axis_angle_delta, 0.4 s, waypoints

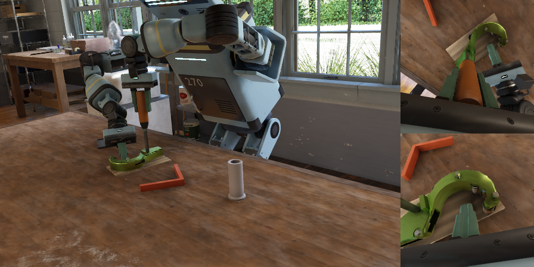R 536 13 781, 36 68 -64, 89 -46 1, 0. L 468 59 953, 1 1 -100, 49 -87 -1, 32. Base. Camera 1262 1144 1264, -67 -68 -30, -70 71 -7

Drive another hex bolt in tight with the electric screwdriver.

right position: 0.0 -0.1 -0.8; rotation: -0.71 0.66 -0.23 0.9
left position: 0.1 0.1 -0.8; rotation: -0.86 0.50 0.02 0.3; gripper: 0.0
